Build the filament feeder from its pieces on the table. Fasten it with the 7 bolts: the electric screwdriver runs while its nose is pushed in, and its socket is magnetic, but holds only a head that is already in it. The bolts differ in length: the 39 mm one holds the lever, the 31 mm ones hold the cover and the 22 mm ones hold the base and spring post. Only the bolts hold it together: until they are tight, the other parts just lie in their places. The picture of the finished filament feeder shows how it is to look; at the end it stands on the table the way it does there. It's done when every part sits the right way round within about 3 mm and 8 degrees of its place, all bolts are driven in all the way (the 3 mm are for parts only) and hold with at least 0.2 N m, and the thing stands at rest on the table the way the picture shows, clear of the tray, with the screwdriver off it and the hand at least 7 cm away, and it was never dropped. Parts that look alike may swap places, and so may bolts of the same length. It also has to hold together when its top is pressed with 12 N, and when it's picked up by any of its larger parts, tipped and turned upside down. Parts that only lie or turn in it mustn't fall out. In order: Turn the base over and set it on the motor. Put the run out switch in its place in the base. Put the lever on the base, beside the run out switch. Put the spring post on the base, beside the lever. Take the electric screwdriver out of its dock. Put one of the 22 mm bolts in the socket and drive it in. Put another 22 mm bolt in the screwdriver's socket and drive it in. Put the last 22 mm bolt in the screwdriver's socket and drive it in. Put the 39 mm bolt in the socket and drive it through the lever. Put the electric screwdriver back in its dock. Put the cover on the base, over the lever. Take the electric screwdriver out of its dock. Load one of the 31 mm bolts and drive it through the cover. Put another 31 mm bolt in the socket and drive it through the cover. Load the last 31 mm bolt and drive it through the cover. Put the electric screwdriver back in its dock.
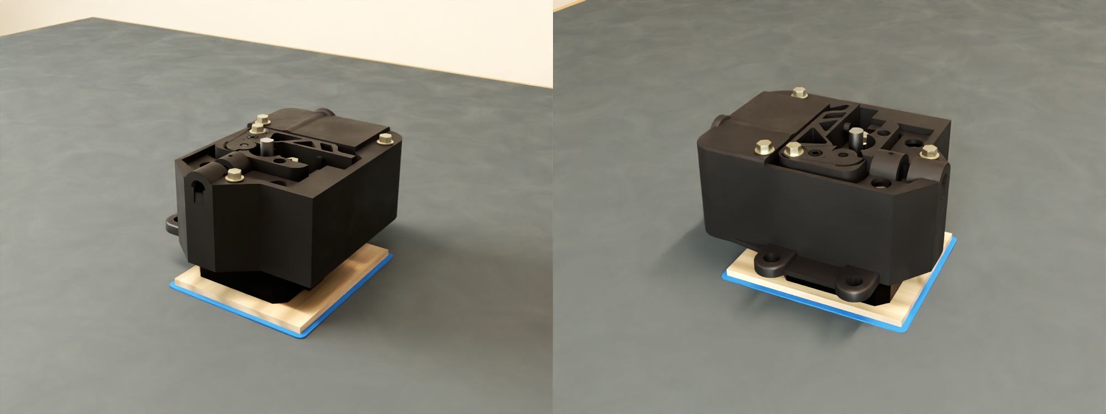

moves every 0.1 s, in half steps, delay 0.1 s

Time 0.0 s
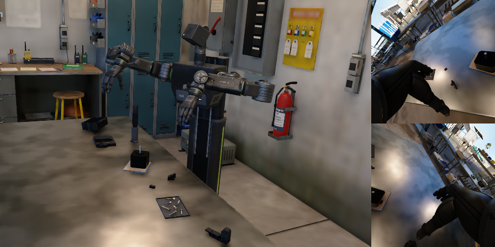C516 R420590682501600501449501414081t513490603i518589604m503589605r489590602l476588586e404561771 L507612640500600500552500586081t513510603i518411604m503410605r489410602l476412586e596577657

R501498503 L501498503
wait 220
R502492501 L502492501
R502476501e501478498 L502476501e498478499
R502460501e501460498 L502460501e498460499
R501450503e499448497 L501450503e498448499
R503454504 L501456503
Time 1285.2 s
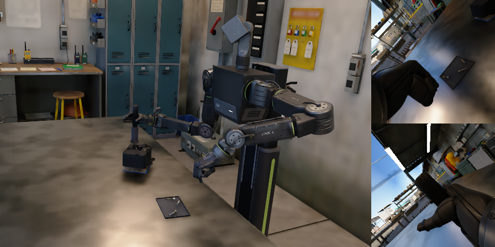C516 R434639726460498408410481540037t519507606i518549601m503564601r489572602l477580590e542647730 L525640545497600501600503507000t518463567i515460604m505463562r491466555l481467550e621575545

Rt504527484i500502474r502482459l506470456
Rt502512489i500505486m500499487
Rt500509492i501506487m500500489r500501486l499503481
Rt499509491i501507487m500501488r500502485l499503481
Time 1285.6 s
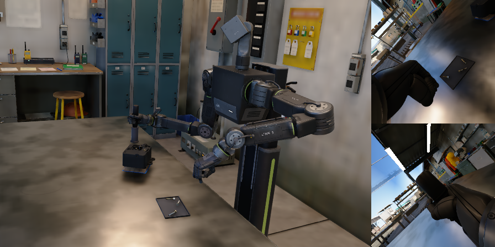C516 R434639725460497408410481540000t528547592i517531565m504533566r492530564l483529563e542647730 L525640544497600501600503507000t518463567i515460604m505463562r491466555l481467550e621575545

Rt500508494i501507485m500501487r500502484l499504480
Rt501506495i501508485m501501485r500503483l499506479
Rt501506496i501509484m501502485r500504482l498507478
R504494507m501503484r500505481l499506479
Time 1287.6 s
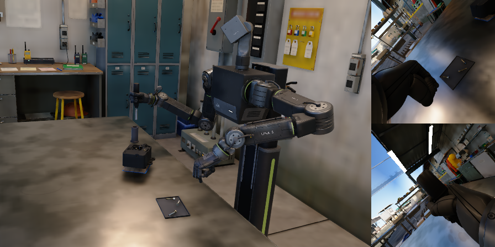C516 R435608726460498408410481540000t529552587i517529563m505530564r492525560l483525560e542640746 L525640545497600501600503507000t518463567i515460604m505463562r491466555l481467550e621575545

R503498501502500499500
Ri500509481
hold
Rm500505478
Ri501509481
hold
hold
hold
Ri501509480r500510479
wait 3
Rr499510479l499510476
Rt499511492
hold
hold
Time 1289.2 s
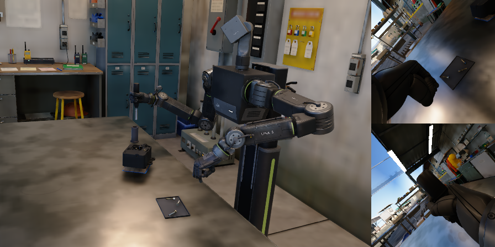C516 R435608726460498408410481540000t530552587i516529562m505530563r493524559l483525560e542640746 L525640545497600501600503507000t518463567i515460604m505463562r491466555l481467550e621575545

Rt499511493
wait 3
R503498491502494499500t498511494i500509480
R506496473500486500500
R511494448499476498500
R516492426497466499500
R522492409497460499500
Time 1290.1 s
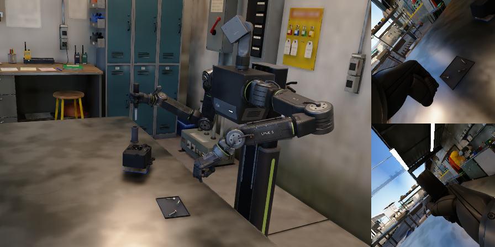C516 R435608722466498406408482534000t529551588i516529562m505530563r493524559l483525560e541640746 L525640545497600501600503507000t518463567i515460604m505463562r491466555l481467550e621575545

R524492402497456499500r498510479l498509477
R525492400497454497500i501509480
R524494398497452497500
R524494398497452497500
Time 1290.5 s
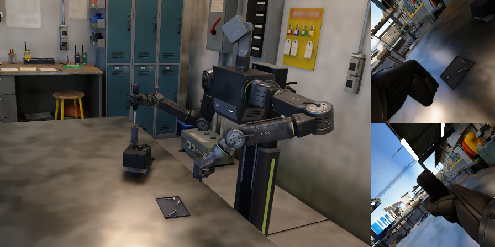C516 R439607705489496401402483511000t529551588i516529562m504530563r492523559l483524560e537640745 L525640545497600501600503507000t518463567i515460604m505463562r491466555l481467550e621575545

R522492397497452497500l498510477
R520490397497454499500t499512492r499510480
R520492397497456499500
R518494410497460499500
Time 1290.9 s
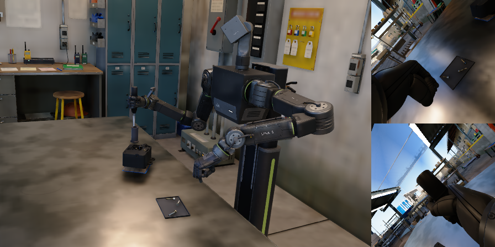C516 R444606688516493402402485485000t529551588i516529562m504530563r492523559l483523559e529640743 L525640545497600501600503507000t518463567i515460604m505463562r491466555l481467550e621575545

R515496428499468498500
R511498455500478500500
R507498477
hold
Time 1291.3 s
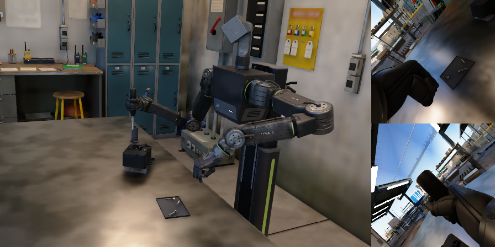C516 R447605675535491407407485466000t529552588i516529562m504530563r492523559l483523559e521640739 L525640545497600501600503507000t518463567i515460604m505463562r491466555l481467550e621575545

Rr500511480
Rt499512492
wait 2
Ri502509480
Rr499511481
hold
E506502
E528508
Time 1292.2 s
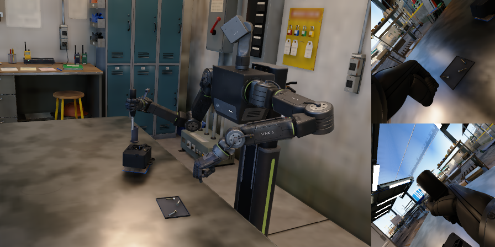C516 R447605674537491408408485464000t530552588i517529562m505530563r493523559l483523559e521640739 L525640545497600501600503507000t518463567i515460604m505463562r491466555l481467550e621575545

Ri501509480 E560517
E593527
Rt498512492l498511478 E616534
E622536
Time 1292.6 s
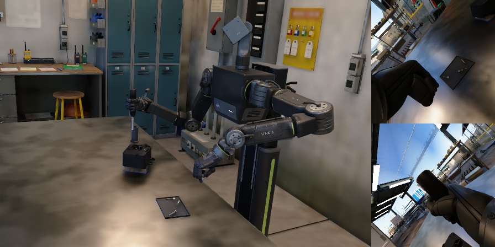C516 R447605674537491408408485464000t530552588i517529562m505530563r493523559l483523559e521640739 L525640545497600501600503507000t518463567i515460604m505463562r491466555l481467550e621575545

Rr498511481 E611533
E583524
hold
hold
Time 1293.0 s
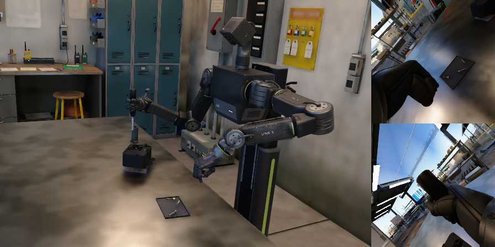C516 R447605674537491408408485464000t529552588i516529562m505530563r493523559l483523559e521640739 L525640545497600501600503507000t518463567i515460604m505463562r491466555l481467550e621575545

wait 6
Ri501509480
hold
Rr499511482 Li499499500
Lt499500508i498491502
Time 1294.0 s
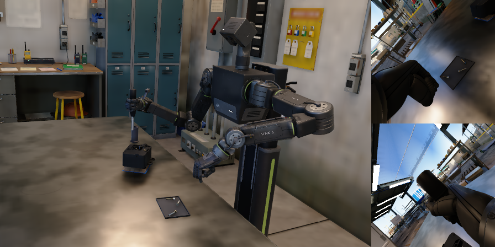C516 R447605674537491408408485464000t529552588i516529562m505530563r493523559l483523559e521640739 L525640545497600501600503507000t518463567i515460604m505463562r491466555l481467550e621575545

Lt498509527i498475504
Lt496530536i498461501l501500500
Lt496545526i499462497
Lt497536511i500475495
